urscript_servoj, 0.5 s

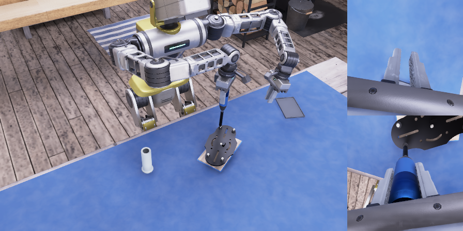R joints 104 -1 -92 93 -76 86 58, 343 91 978, 1 1 -100, 57 -82 0, 34. L joints 73 83 -80 112 99 -81 -75, 352 343 880, -5 -24 -97, -98 22 0, 15. Torso joints 371. Base. Camera 1171 -601 1854, -65 36 -68, 48 88 0
servoj([1.8204, -0.0095, -1.6124, 1.6297, -1.3301, 1.5067, 1.0178]) # right
rq_move(176) # right
servoj([1.2728, 1.4501, -1.3979, 1.9595, 1.7333, -1.4063, -1.3167]) # left
rq_move(220) # left
set_torso([0.371])
set_base([0.000, 0.000, 0.0000])

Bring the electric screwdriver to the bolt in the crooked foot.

servoj([1.8296, -0.0003, -1.6026, 1.6435, -1.3192, 1.5168, 1.0235]) # right
rq_move(254) # right
set_base([0.000, 0.000, 0.0003])
